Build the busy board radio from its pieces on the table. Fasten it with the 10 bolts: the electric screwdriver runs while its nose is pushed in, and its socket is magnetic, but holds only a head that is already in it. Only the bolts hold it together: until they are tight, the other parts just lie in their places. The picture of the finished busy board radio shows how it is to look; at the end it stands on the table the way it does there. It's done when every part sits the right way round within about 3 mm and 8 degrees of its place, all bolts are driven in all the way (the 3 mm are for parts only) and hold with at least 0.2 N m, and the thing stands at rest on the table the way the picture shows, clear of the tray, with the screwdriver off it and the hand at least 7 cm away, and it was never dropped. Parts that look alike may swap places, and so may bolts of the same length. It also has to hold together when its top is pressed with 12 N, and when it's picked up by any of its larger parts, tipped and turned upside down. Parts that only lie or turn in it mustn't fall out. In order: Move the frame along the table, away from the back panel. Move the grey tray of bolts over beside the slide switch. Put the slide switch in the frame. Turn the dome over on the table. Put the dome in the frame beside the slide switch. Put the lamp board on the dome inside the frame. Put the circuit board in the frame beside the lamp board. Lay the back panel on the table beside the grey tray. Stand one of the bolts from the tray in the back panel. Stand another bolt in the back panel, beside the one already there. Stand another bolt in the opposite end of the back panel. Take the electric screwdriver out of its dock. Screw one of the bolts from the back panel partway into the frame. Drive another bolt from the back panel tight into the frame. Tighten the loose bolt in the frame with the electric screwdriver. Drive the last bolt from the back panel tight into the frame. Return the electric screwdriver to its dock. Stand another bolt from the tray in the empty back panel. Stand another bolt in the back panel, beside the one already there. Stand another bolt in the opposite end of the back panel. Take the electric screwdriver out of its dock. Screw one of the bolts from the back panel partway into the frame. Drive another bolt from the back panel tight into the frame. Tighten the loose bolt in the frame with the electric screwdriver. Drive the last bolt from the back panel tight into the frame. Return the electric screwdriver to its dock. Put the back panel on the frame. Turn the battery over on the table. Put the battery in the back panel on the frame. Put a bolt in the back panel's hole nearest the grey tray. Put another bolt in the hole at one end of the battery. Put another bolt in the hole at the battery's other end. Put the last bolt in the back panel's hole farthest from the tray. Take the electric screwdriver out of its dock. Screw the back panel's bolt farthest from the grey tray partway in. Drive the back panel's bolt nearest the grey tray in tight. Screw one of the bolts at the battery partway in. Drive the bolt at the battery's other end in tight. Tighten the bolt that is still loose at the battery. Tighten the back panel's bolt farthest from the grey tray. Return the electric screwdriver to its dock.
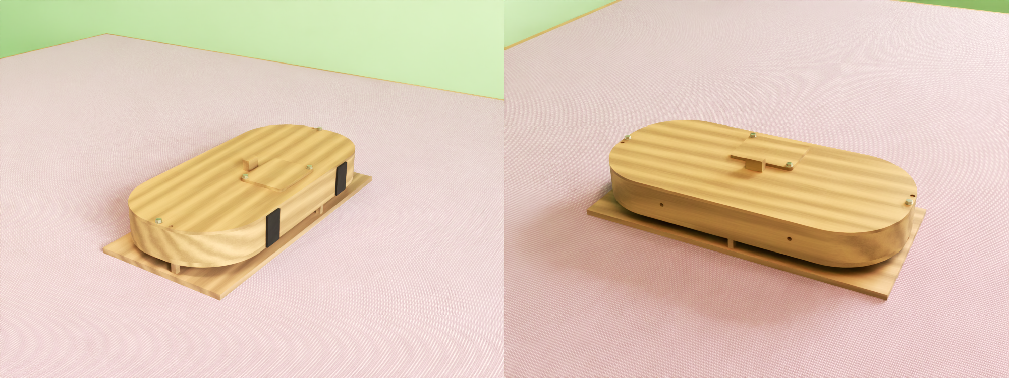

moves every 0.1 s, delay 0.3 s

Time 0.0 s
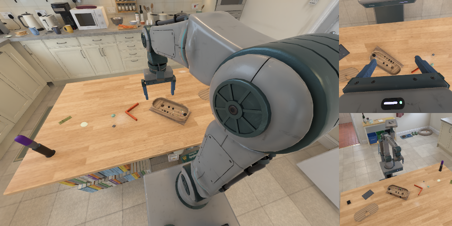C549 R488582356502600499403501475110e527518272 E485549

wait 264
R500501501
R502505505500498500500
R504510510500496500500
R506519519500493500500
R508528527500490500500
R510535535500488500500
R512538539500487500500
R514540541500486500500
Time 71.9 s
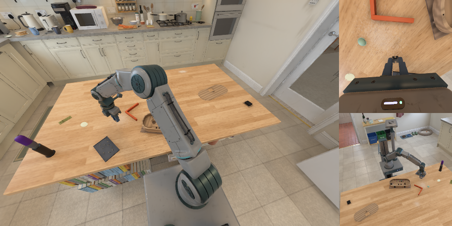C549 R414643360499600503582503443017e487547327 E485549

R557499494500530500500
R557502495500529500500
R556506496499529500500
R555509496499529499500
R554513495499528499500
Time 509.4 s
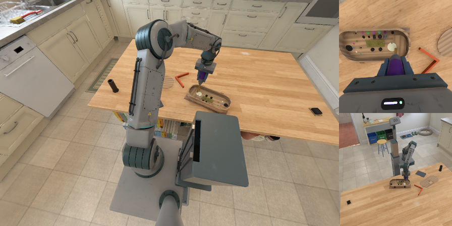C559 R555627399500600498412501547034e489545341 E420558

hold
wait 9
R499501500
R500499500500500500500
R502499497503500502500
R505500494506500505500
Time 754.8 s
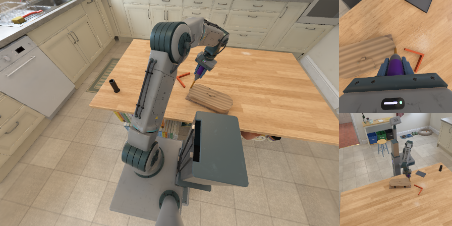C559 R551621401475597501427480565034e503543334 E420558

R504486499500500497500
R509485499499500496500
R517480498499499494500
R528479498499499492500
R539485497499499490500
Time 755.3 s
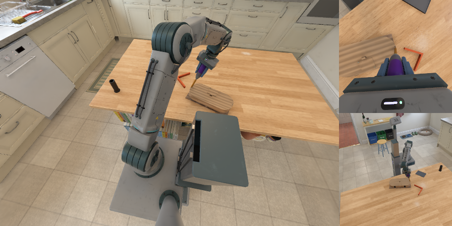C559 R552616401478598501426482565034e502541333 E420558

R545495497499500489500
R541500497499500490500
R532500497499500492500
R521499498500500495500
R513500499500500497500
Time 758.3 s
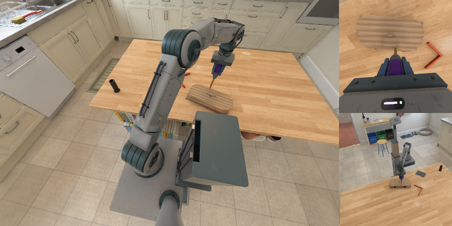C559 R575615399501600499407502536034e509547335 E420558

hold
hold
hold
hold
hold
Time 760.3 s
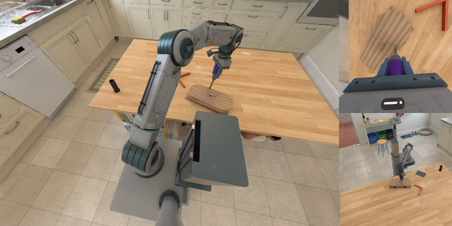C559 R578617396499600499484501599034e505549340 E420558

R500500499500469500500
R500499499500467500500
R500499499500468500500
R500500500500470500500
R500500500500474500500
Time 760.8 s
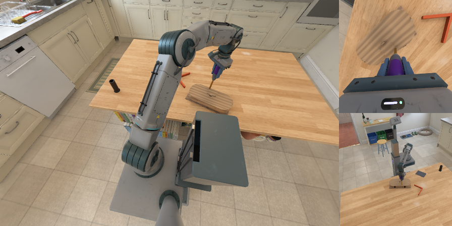C559 R577617398500600499446501584034e507548338 E420558

R499500500500478500500
R500500500500485500500
hold
hold
hold
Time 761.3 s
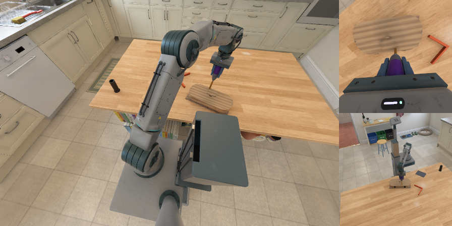C559 R576617399500600498415501553034e509547336 E420558

hold
hold
hold
hold
hold
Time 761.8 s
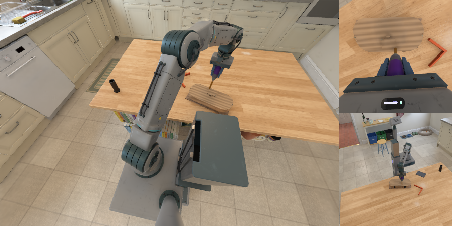C559 R575617399500600498412501547034e509547336 E420558

hold
hold
R500502500
R500503499
R500504499
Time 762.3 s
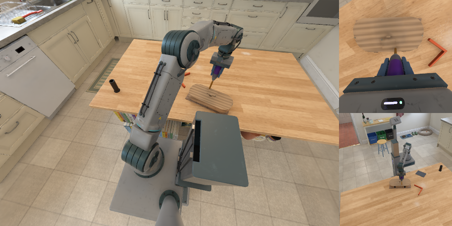C559 R575617399501600498412501548034e509547336 E420558

R500504499
hold
hold
hold
hold
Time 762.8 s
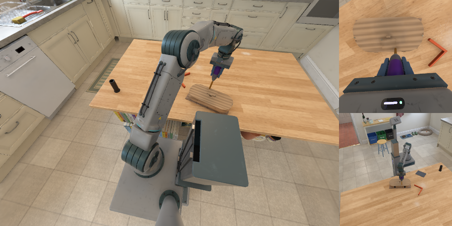C559 R576618399501600499412501548034e509547336 E420558

hold
R500503500
hold
R500504500
hold
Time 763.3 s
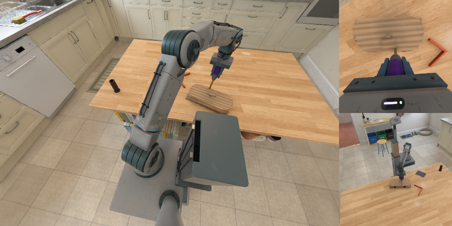C559 R575618399501600499412501548034e509547336 E420558

hold
hold
hold
hold
hold
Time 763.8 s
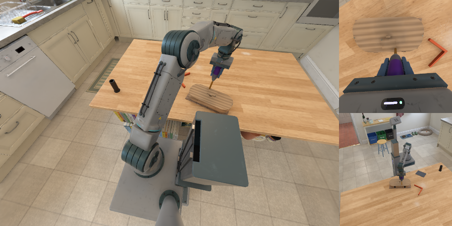C559 R575618399501600499412501548034e509547336 E420558

hold
R500502500
R500500500
R500499499
R500499499
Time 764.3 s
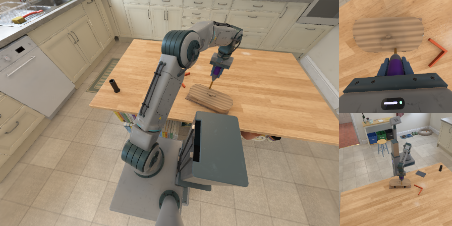C559 R575618399501600499412501548034e509547336 E420558

hold
hold
hold
hold
hold
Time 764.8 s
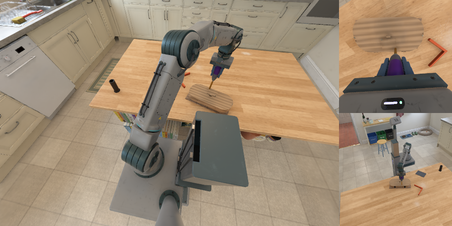C559 R575618399500600499412501548034e509547336 E420558

hold
hold
hold
hold
hold
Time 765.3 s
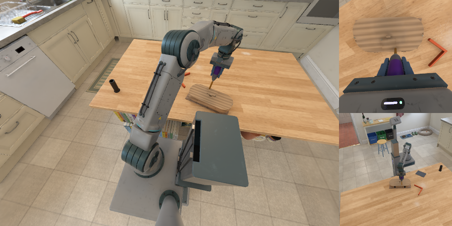C559 R575618399500600499412501548034e509547336 E420558

hold
hold
hold
hold
hold
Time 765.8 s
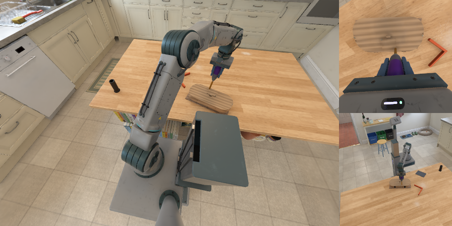C559 R575618399500600499412501548034e509547336 E420558

hold
hold
hold
hold
hold
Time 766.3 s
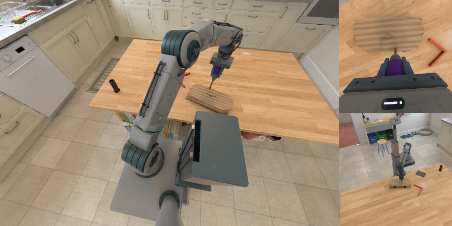C559 R575618399500600499412501548034e509547336 E420558

hold
hold
hold
hold
hold
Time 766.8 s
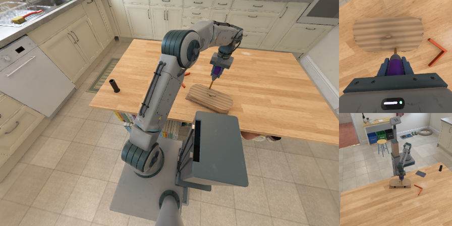C559 R575618399500600499412501548034e509547336 E420558

hold
hold
hold
hold
hold
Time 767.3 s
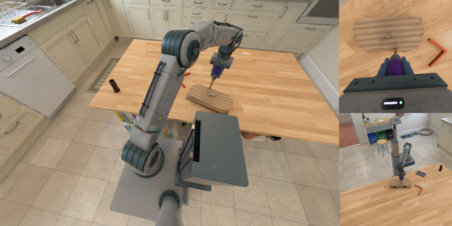C559 R575618399500600499412501548034e509547336 E420558

hold
hold
hold
hold
hold
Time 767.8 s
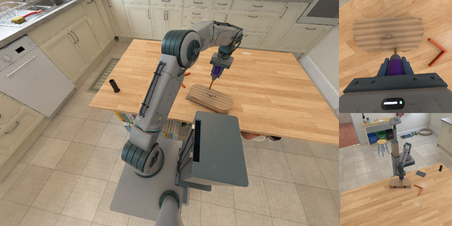C559 R575618399500600499412501548034e509547336 E420558

hold
hold
hold
hold
hold
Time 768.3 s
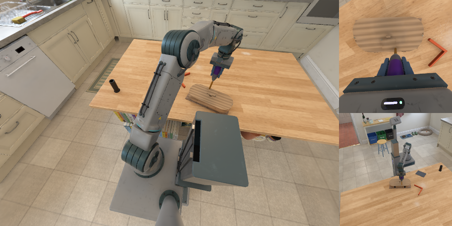C559 R575618399500600499412501548034e509547336 E420558

hold
hold
R501499497502500501500
R502500494505500502500
R504500491509500504500
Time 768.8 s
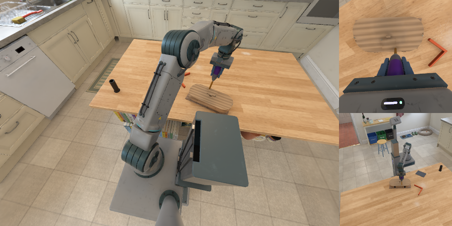C559 R575618399500600499412501548034e509547336 E420558

R505501489511500505500
R505501488512500505500
R504501488512500504500
R503500492508500503500
R502498496
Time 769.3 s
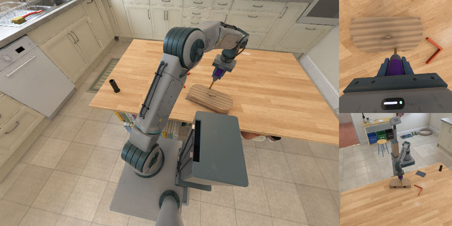C559 R577618395494599513412489547034e512542328 E420558

R501494499499500500500
R500489498498500499500
R501486497498500499500
R502487497498500499500
R503485494496501497500
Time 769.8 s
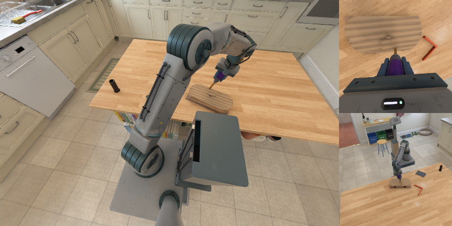C559 R579617391491597521413482546034e513540325 E420558

R505482489492501496500
R508483485489501495500
R509491483487501495500
R508498486489500496500
R505500490493500497500
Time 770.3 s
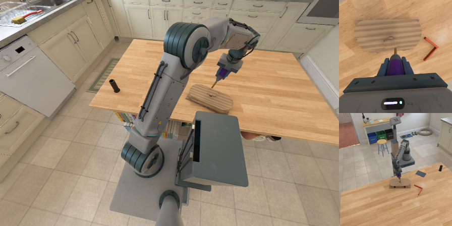C559 R580611389495599514413489547034e511539325 E420558

R503499493496500499500
hold
R500499499500500500500
hold
R500499500
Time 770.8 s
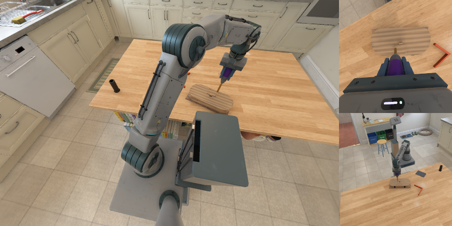C559 R583609383501600498413502549034e510541328 E420558

hold
hold
hold
hold
hold
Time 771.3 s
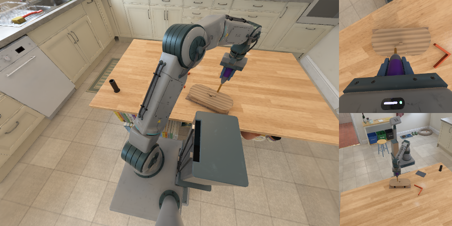C559 R583609383501600498413502549034e510541327 E420558

hold
hold
hold
hold
hold
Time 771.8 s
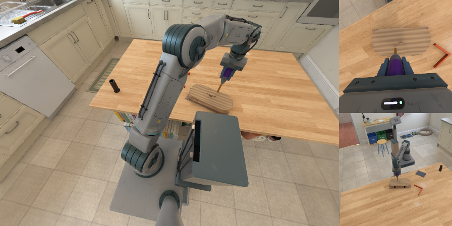C559 R583609383501600498413502549034e510541327 E420558

hold
R499503499500499500500
R499509497500497500500
R499514497500497500500
R500515497500497500500
R499513498
R499508499
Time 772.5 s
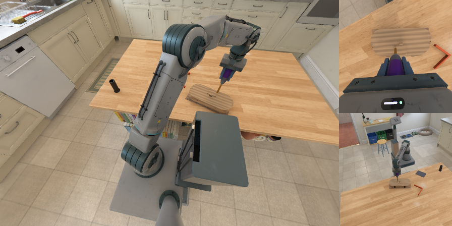C559 R583611383501600498412502547034e510541327 E420558

R499503500
hold
hold
R500499500
hold
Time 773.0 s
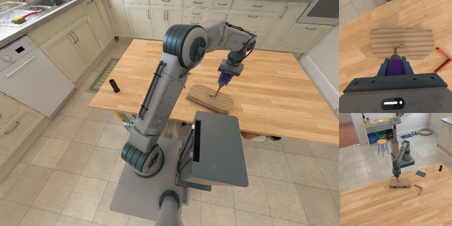C559 R583617382501600498411502545034e510541328 E420558

hold
hold
R500499500500501500500
R500499500500508500500
R500500500500518500500
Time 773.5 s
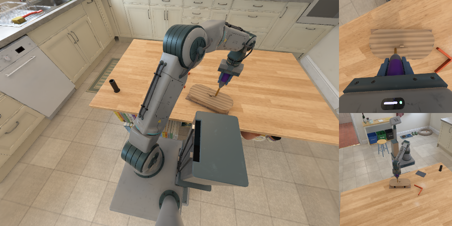C559 R583617382501600498411502545034e510541328 E420558

R499500500500527500500
R499500500500532500500
R498499500500533500500
R499499499500534500500
R500499499500534500500
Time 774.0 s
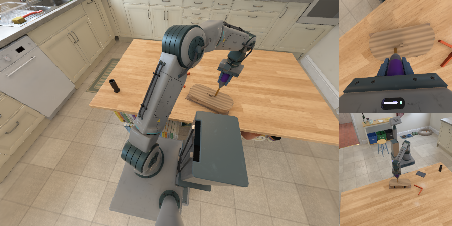C559 R584617381500600498427502568034e509542330 E420558

R500499499500534500500
R500500500500534500500
R500500500500531500500
R500499500500511500500
R500499500499487500500
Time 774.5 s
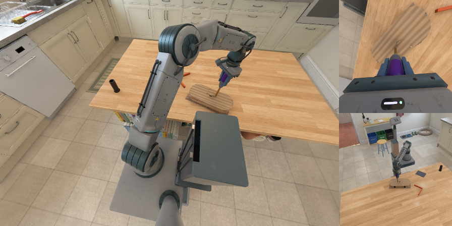C559 R585617379499600499473501596034e507543332 E420558

R500499499500474500500
R500499499500471500500
R499499499500469500500
R499499499500467500500
R500499499500468500500
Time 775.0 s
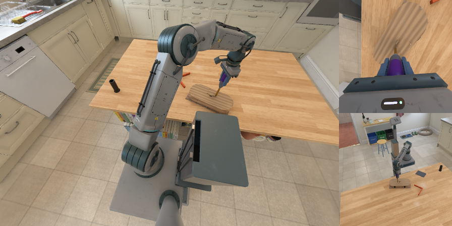C559 R585617379499600498479501598034e506543333 E420558

R500499499500470501500
R500500499499474501500
R500500499499479500500
R499500499500488500500
hold
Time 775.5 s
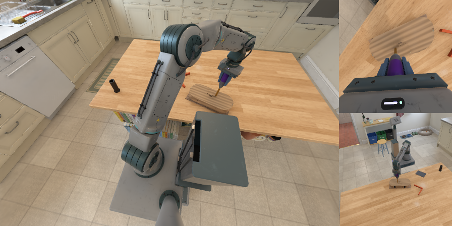C559 R584617381500600499431501572034e509541330 E420558

hold
hold
hold
hold
hold
hold
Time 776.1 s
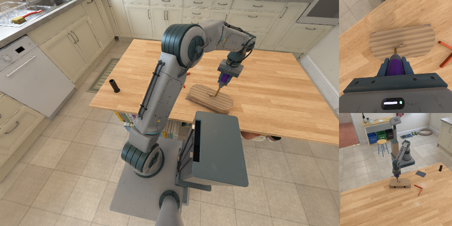C559 R583617382501600499418501557034e509541328 E420558

hold
hold
R500501499
R500502499
R500504499
hold
R500504500
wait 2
R500503500499499500500
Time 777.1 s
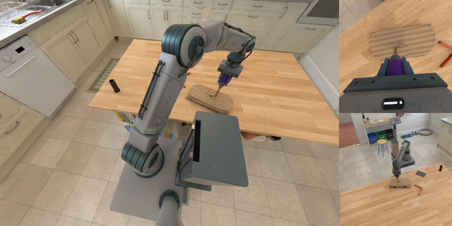C559 R583618381501600499418501557034e510541328 E420558

hold
hold
hold
hold
R499503499
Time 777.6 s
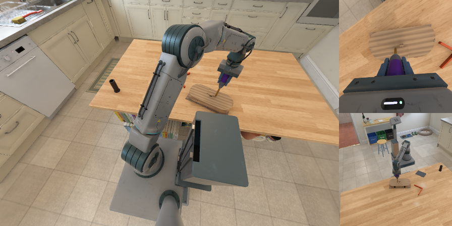C559 R583618382501600499417501556034e510541329 E420558

hold
hold
hold
hold
R500503499
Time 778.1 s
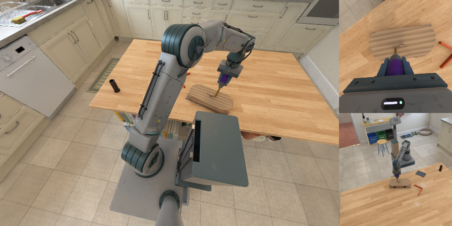C559 R583618382501600499417502556034e509541329 E420558

hold
R500504499
hold
hold
hold
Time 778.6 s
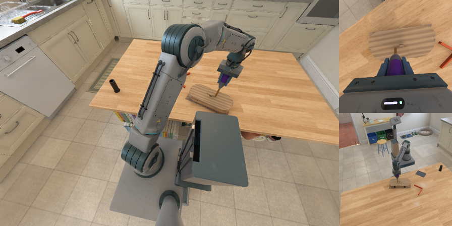C559 R583618382501600499417501556034e510541328 E420558

R500504500
hold
hold
hold
hold
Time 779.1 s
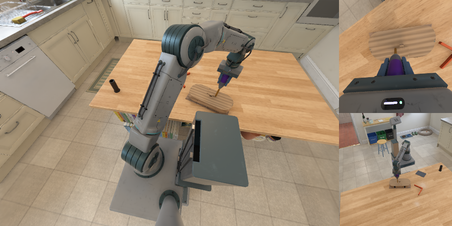C559 R583619382501600499417502556034e510541329 E420558

hold
hold
hold
R500504499
hold
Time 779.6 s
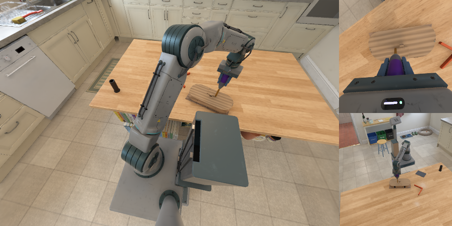C559 R583619382501600499417502556034e510541329 E420558

hold
hold
R500504500
hold
hold
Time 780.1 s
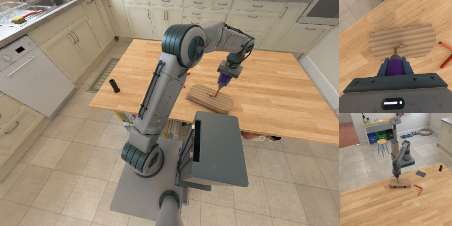C559 R583619382501600499417501556034e510541329 E420558

hold
hold
hold
hold
hold
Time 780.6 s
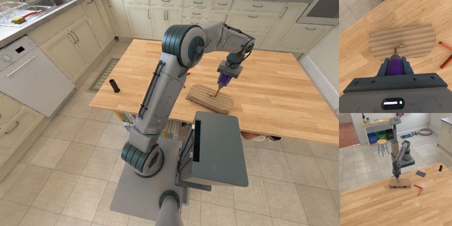C559 R583619382501600499417502556034e510541329 E420558

hold
hold
hold
hold
hold
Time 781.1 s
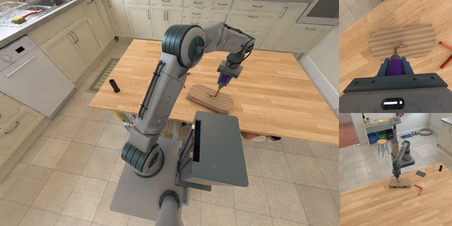C559 R583619382501600499417502556034e510541329 E420558

hold
R500502500
R500500500
R500499501498501500500
R498499505495501499500
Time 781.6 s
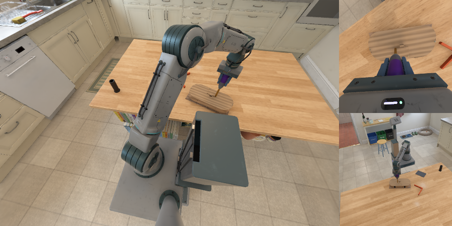C559 R583619382501600499417502556034e510541329 E420558

R497500508491500497500
R495500511488500495500
R495501512488500495500
R495501512488500495500
R496501510490500496500
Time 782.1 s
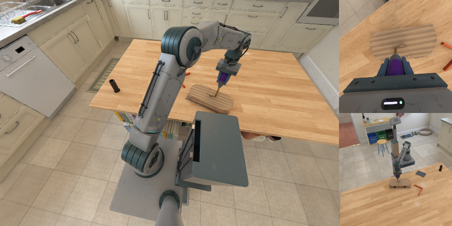C559 R582619385505599487418511556034e508545334 E420558

R498499506
R499496502
R500491500502499500500
R499487501502500500500
R499486502502500501500
